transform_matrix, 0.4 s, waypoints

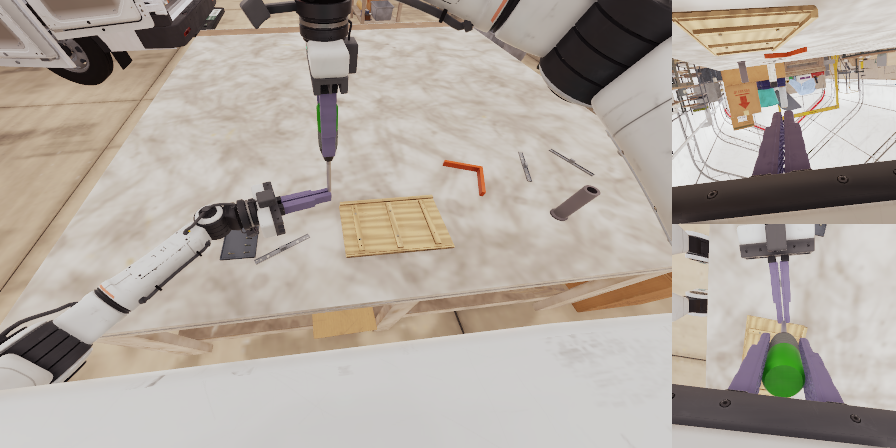R 519 -30 297, 0 1 -100, 100 4 0, 38. L 516 -21 148, 27 -96 -7, 96 27 0, 3. Base. Camera 142 -8 565, 56 -6 -82, -11 -99 0
right matrix: -0.040 0.999 -0.002 0.519 0.999 0.040 0.009 -0.030 0.009 -0.002 -1.000 0.297; gripper: 0.038
left matrix: -0.023 0.964 0.266 0.516 0.068 0.267 -0.961 -0.021 -0.997 -0.004 -0.071 0.148; gripper: 0.003
base: 0.000 0.000 0.000

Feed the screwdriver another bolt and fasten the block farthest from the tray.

right matrix: -0.038 0.999 0.000 0.519 0.999 0.038 0.010 -0.031 0.010 0.001 -1.000 0.294; gripper: 0.028
left matrix: -0.021 0.964 0.267 0.516 0.060 0.267 -0.962 -0.022 -0.998 -0.004 -0.064 0.145; gripper: 0.005
